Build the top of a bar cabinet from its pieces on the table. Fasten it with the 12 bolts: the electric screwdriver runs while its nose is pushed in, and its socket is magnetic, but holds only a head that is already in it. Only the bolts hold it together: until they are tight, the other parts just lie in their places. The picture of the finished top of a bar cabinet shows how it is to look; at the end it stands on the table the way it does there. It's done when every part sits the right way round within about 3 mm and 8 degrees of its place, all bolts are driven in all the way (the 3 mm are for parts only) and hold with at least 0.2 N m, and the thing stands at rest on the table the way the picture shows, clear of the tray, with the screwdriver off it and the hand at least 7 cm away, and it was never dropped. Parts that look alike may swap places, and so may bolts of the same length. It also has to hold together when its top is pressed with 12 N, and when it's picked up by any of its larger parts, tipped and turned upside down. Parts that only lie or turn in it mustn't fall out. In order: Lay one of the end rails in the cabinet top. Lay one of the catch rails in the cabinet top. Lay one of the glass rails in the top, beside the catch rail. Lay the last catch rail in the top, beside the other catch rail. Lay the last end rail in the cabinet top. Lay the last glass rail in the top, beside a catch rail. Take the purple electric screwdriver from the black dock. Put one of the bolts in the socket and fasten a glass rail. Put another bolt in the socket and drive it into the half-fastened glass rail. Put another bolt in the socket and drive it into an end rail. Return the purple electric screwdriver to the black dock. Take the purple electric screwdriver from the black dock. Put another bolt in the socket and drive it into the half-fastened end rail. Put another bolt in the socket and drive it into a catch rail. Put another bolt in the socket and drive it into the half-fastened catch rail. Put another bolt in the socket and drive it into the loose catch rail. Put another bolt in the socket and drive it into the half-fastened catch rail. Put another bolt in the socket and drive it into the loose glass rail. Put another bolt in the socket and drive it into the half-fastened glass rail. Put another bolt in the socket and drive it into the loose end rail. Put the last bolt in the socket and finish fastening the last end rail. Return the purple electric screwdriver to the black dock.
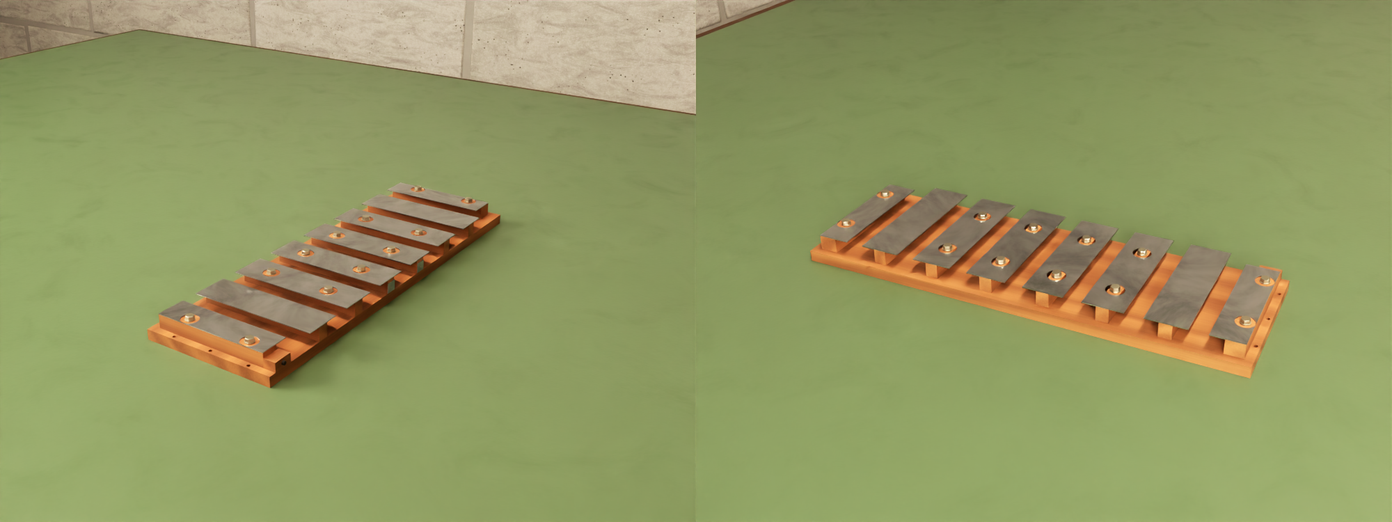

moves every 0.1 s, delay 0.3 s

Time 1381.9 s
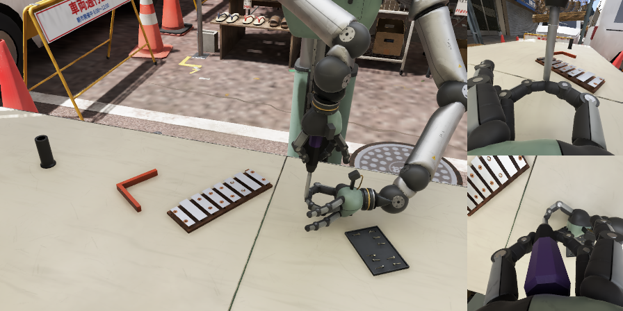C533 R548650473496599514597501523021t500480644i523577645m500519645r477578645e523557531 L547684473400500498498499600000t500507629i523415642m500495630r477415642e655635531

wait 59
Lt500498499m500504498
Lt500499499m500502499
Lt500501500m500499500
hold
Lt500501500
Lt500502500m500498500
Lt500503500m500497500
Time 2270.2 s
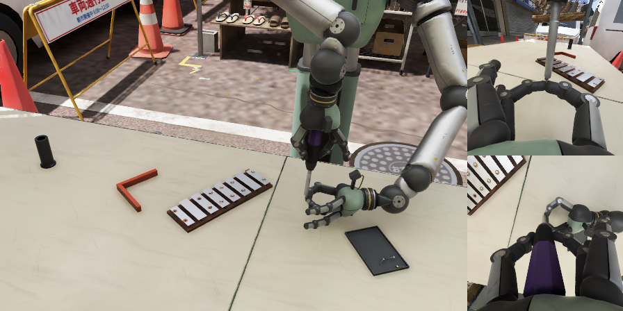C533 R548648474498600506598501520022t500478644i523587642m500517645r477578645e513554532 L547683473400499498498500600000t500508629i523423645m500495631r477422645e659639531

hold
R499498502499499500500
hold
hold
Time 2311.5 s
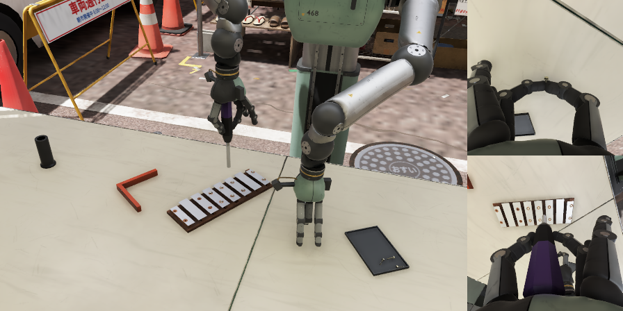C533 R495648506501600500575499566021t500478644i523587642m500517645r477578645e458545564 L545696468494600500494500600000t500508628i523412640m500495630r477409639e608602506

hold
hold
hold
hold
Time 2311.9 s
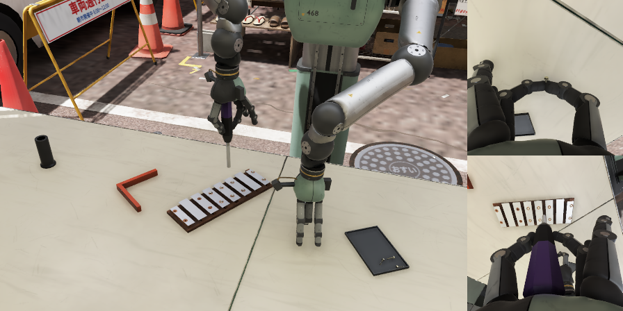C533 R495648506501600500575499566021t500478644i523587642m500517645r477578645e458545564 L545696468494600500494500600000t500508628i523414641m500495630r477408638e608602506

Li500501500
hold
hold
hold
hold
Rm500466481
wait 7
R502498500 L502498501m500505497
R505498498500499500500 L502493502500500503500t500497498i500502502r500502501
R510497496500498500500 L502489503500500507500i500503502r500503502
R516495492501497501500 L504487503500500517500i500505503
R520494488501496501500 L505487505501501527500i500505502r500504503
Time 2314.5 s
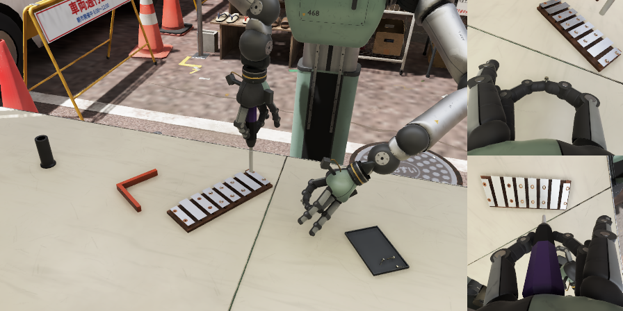C533 R514645495499600503566499575021t500478644i523587642m500517645r477578645e476544548 L546685473411545500498497600000t500508628i523420644m500495630r477413641e664629524

R528493483501495500500 L500499503499500512500
R527495482501495500500
R527497481500496501500 L500500502500499501500i500502501r500501500
R527498483500497501500 Li500504502r500502501
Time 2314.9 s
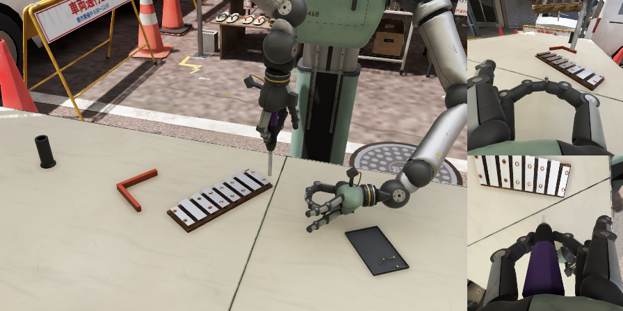C533 R527642487498600505559497581021t500478644i523587642m500517645r477578645e491543541 L547683474400502499499499600000t500508628i523416642m500495630r477409639e660638531

R525501486 Li500505502r500504503
R522503487 L499498501i500504502r500507504
R517505490 Lr500505503
R511506494 Lr500502501
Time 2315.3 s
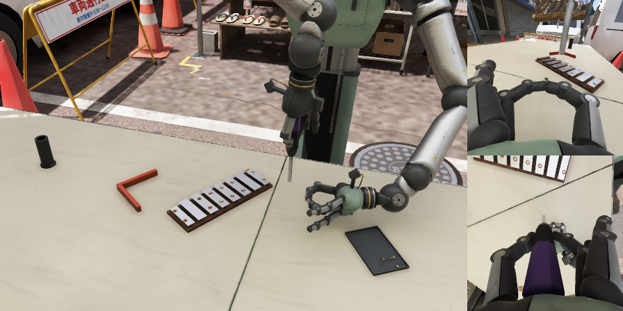C533 R539642479497600506554497584021t500478644i523587642m500517645r477578645e506546536 L547683474400500498498499600000t500508628i523418643m500495630r477410639e660639531

R506505498 Lr500502501
R502503500 Li500501500
R499501501
R499500502 Lr500502501
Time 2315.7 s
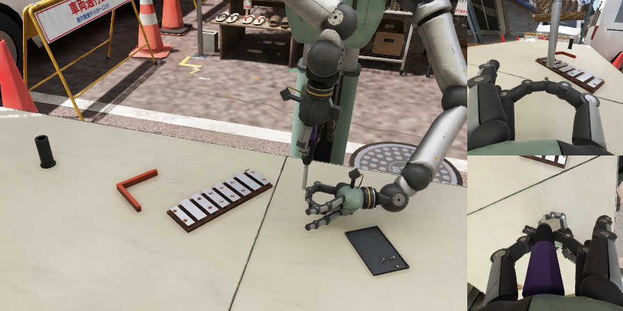C533 R546645474497600506554497584021t500478644i523587642m500517645r477578645e514550534 L547683474400500498498499600000t500508628i523421645m500495630r477415642e660639531

Lr500502501
Lr500502501
hold
Lr500502500
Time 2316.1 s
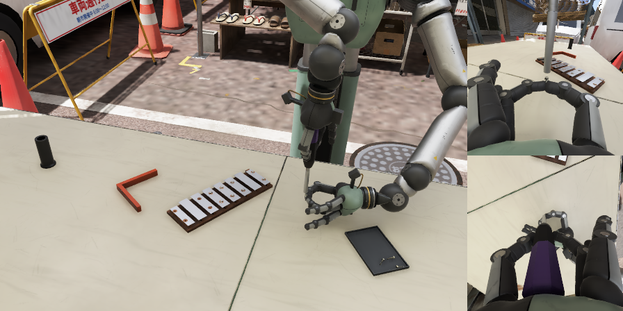C533 R546646474497600506555497584021t500478644i523587642m500517645r477578645e514550533 L547683474400500498498499600000t500508628i523422645m500495630r477417643e660639531

hold
Lr500502501
Lr500502501
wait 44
R499500502
R500503502
R500505502
R500505502
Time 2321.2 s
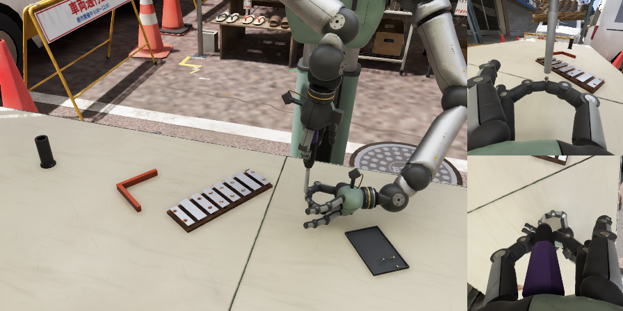C533 R547646474497600506555497584021t500478644i523587642m500517645r477578645e514550533 L547683474400500498498499600000t500508628i523422645m500495630r477422645e660639531

hold
Li500497499r500497499
Li500495498r500496498
Li500495498r500495498
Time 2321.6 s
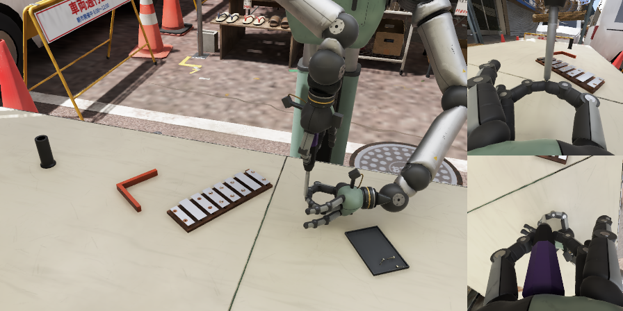C533 R547649474497600506555497584021t500478644i523587642m500517645r477578645e514552533 L547683474400500498498499600000t500508628i523422645m500495630r477422645e660639531

Li500496498r500496498
hold
Li500498499
Lr500499499
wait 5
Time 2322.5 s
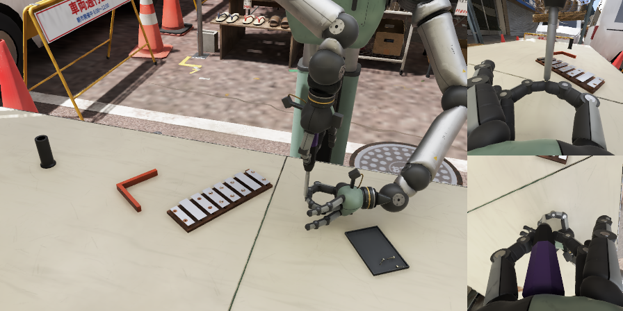C533 R547649474497600506555497584021t500478644i523587642m500517645r477578645e514552533 L547683474400500498498499600000t500507629i523415642m500495631r477415642e660639531

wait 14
Lt500497499
hold
hold
R500499501
hold
hold
hold
R499497502
R499496502
R499496502
hold
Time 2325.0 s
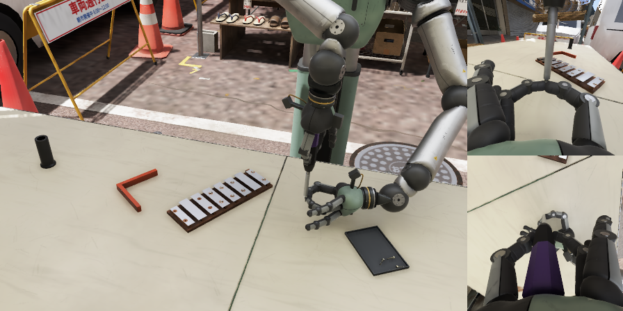C533 R547649474497600506555497584021t500478644i523587642m500517645r477578645e514552533 L547683474400500498498499600000t500507629i523415642m500495631r477415642e660639531

hold
hold
hold
hold
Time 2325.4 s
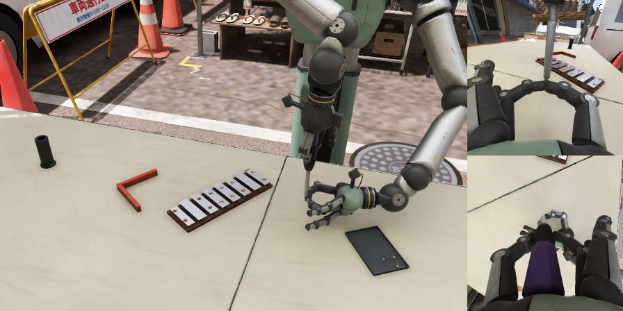C533 R547648474497600506554497584021t500478644i523587642m500517645r477578645e514551533 L547683474400500498498499600000t500507629i523415642m500495631r477415642e660639531

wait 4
R500497502
R500496502
R499495502
R499494501
R499493501
R500494501
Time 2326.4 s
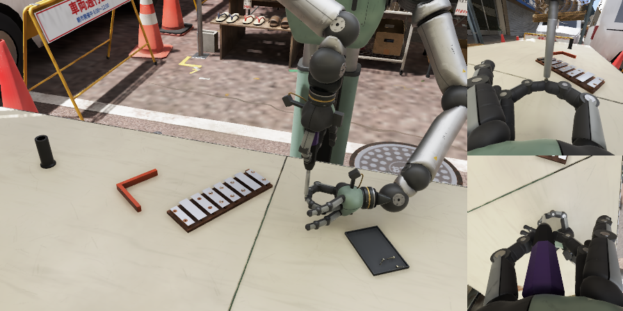C533 R547647474497600506554497584021t500478644i523587642m500517645r477578645e514551533 L547683474400500498498499600000t500507629i523415642m500495631r477415642e660639531

hold
R499498502
hold
hold
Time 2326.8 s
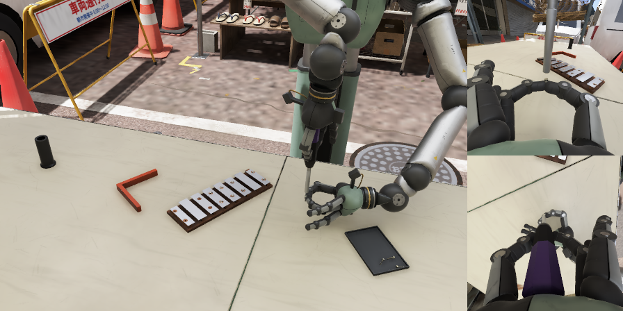C533 R547645474497600506554497584021t500478644i523587642m500517645r477578645e514550533 L547683474400500498498499600000t500507629i523415642m500495631r477415642e660639531

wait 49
R499499502
R499500502
R499502502
R499502502
R499501502
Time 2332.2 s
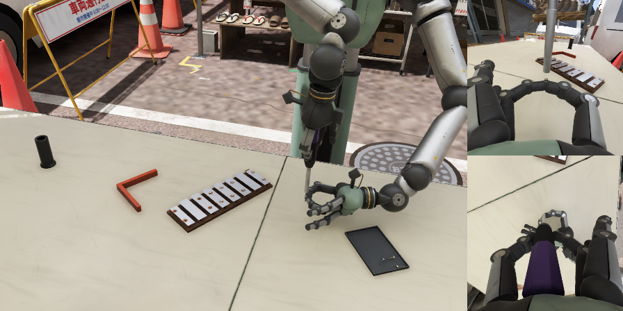C533 R547646474497600506554497584021t500478644i523587642m500517645r477578645e514550533 L547683474400500498498499600000t500507629i523415642m500495631r477415642e660639531

hold
hold
hold
hold
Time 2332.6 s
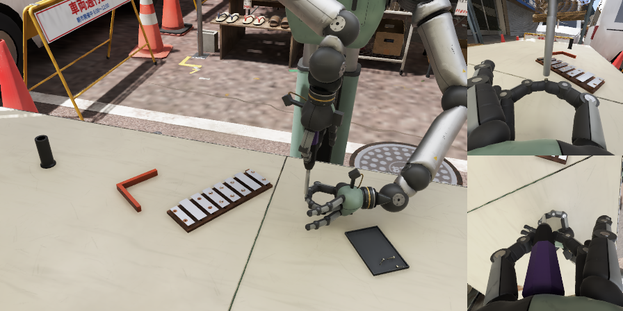C533 R547647474497600506555497584021t500478644i523587642m500517645r477578645e514551533 L547683474400500498498499600000t500507629i523415642m500495631r477415642e660639531

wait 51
R500500502
R500501502
R500503502
R499502502
hold
hold
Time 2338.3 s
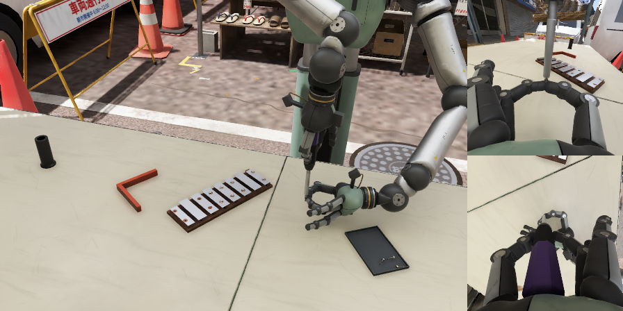C533 R547648474497600506555497584021t500478644i523587642m500517645r477578645e514551533 L547683474400500498498499600000t500507629i523415642m500495631r477415642e660639531

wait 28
R499499501
R499500501
hold
hold
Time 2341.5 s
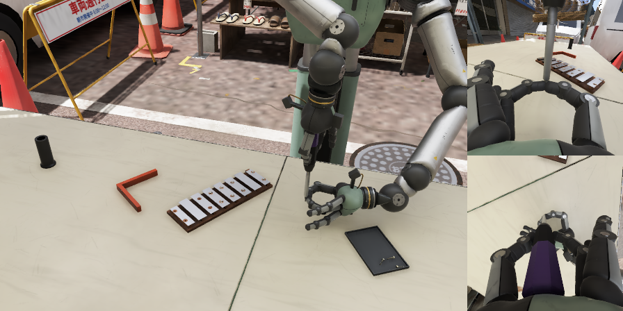C533 R547649474497600506555497584021t500478644i523587642m500517645r477578645e514552533 L547683474400500498498499600000t500507629i523415642m500495631r477415642e660639531

R500497502500500500500
R500496502
hold
R499497502
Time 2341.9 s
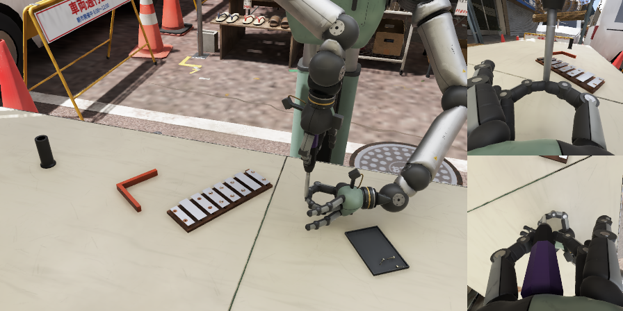C533 R547649474497600506555497584021t500478644i523587642m500517645r477578645e514552533 L547683474400500498498499600000t500507629i523415642m500495631r477415642e660639531

hold
Lt500497498
Li500502501m500506496r500502501
Li500504502r500504502
Li500505502r500505503
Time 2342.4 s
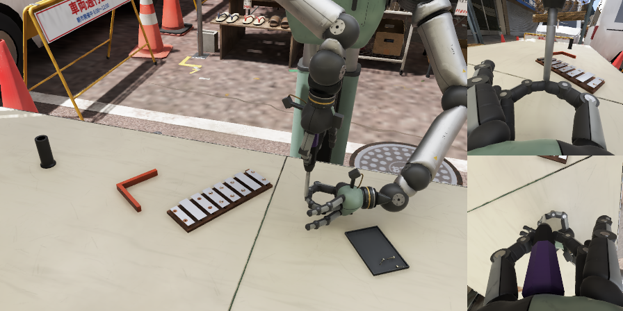C533 R547649474497600506554497584021t500478644i523587642m500517645r477578645e514552533 L547683474400500498498499600000t500507629i523416642m500495631r477416642e660639531

Li500504502r500504502
Li500503501r500503502
Li500502501r500502501
hold
Lr500501500
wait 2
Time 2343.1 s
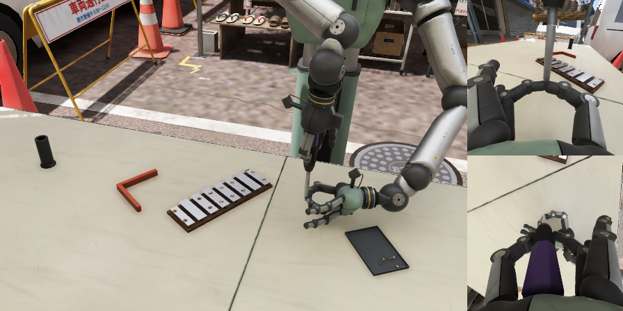C533 R547649474497600506554497584021t500478644i523587642m500517645r477578645e514552533 L547683474400500498498499600000t500507629i523422645m500495631r477422645e660639531

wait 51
Lm500505497
Lt500499499m500502499
Lt500501500m500499500
hold
Lt500501500
Lt500502500m500498500
Lt500503500i500498499m500497500r500498499
Lt500504500i500488494m500495500r500488494
Li500483491r500486492
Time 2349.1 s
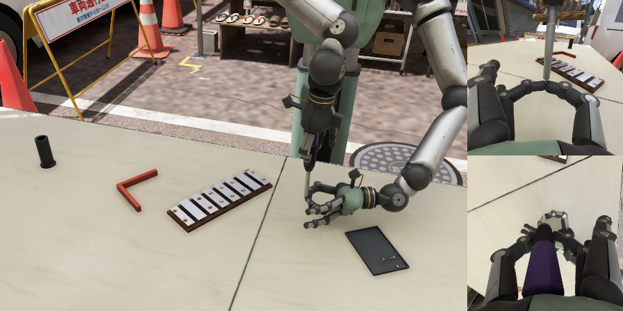C533 R547648474497600506555497584021t500478644i523587642m500517645r477578645e514552533 L547683474400500498498499600000t500509629i523422645m500494631r477422645e660639531

Li500484490r500486492
Li500489492r500487491
Li500496496r500490492
Li500496496r500493494
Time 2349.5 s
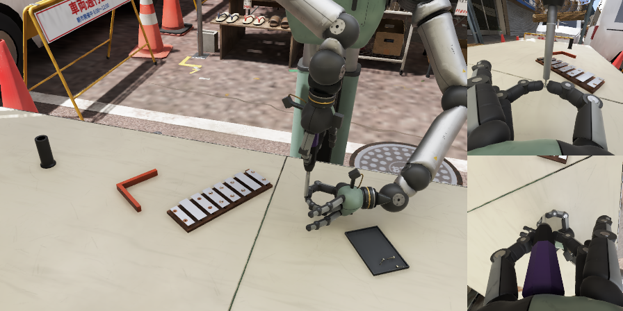C533 R547648474497600506555497584021t500478644i523587642m500517645r477578645e514552533 L547683474400500498498499600005t500512629i523405636m500489631r477409638e660639531

R496497502 L503499501i500496497
R492496502 L507500501499501500500i500495496
R484495502 L512501499495501497500i500496497
R476493503500501500500e488494503 L516501495490501493500i500496496
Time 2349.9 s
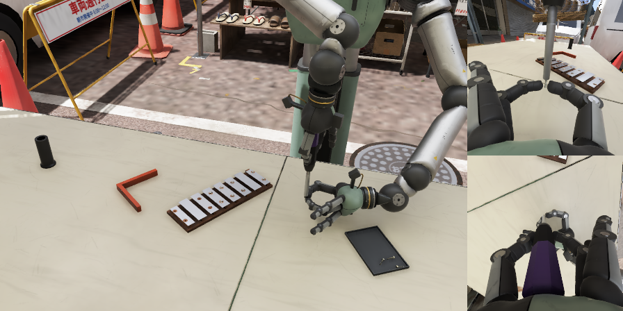C533 R546648474497600506554497584021t500478644i523587642m500517645r477578645e514552533 L547683474400500498498499600006t500512629i523404635m500489631r477399630e660639531

R467495504500503500500 L521500491481502487500i500496497
R461498505500504500500 L524499488473504482500
R456502506500505500500 L526498484467508477500
R455504508500506500500 L525499481464513474500
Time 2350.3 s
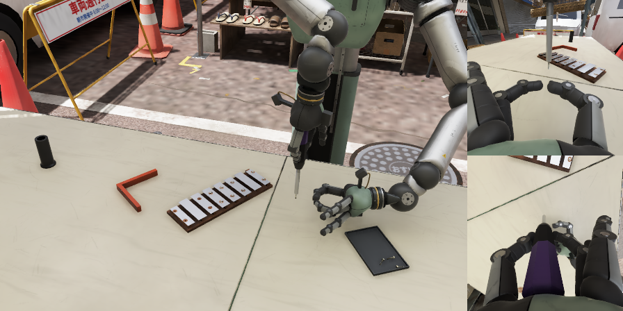C533 R539647474497600506555497583021t500478644i523587642m500517645r477578645e510550534 L553684472400508499500511599006t500512629i523400632m500489631r477398630e664636530

R453505509500507500500 L524498479463517473500e502452469
R451505509500507500500 L523498479465521473500
R451505509500507501500 L524497480468525473500
R453506509500507501500 L524498482470528473500
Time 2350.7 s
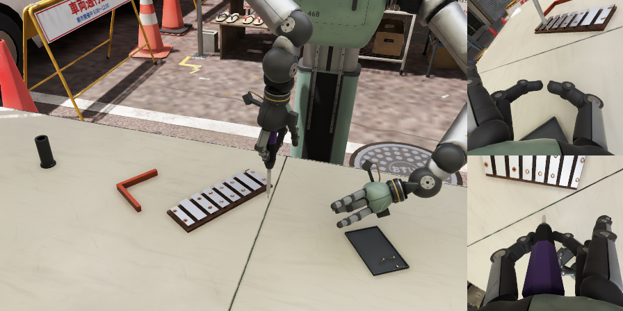C533 R517649476497600506563497577021t500478644i523587642m500517645r477578645e492549538 L566685463412547500531558575006t500512629i523398629m500489631r477398630e673615518

R456506508500506500500 L523498481473531474500
R456506508500506500500 L524499479476534473500
R464507507499505501500 L522499480480536474500
R473509507499504501500 L521499481484538474500e441466480
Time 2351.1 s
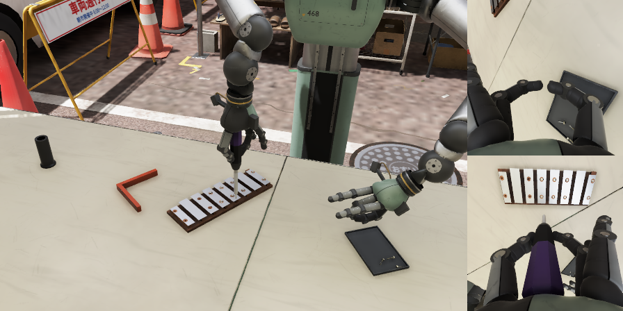C533 R496652479498600507571497570021t500478644i523587642m500517645r477578645e481551542 L578686454438579503577559523006t500513629i523398629m500489631r477398630e666597507

R483510506 L521500482488539474500
R492509503500501500500 L520501482492537476500
R498506502 L516504485496532480500
R501503501 L512507489498525485500e438516505
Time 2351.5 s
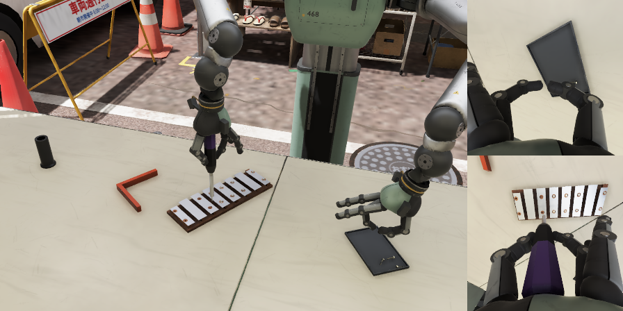C533 R483657481497600506575498566021t500478644i523587642m500517645r477578645e474554546 L589687445476597505589524462006t500513629i523398629m500489631r477398629e645583499

R501501501e502507497 L507507495500515491500
R502500501 L502507501500507495500
L500504503
R501498501
